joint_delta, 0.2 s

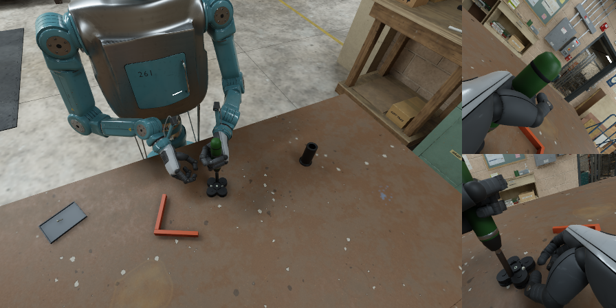R joints 6 13 -43 118 -24 -51 101, 446 9 50, 38 73 -57, 88 -47 0, 5, tips 18 33 106, 18 62 108, 6 43 74. L joints 11 15 -26 115 34 -25 75, 492 1 160, 23 -97 -3, -97 -23 9, 0, tips 35 -64 102, 20 -38 67, 5 -38 66. Torso joints 255. Base. Camera 893 -102 744, -54 28 -79, 43 90 3

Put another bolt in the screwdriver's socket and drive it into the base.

R502508502510511492494499t500500500i500499500m500500501 L508527477465550555493500t499499499i501492491m500490492 T499 B500500500
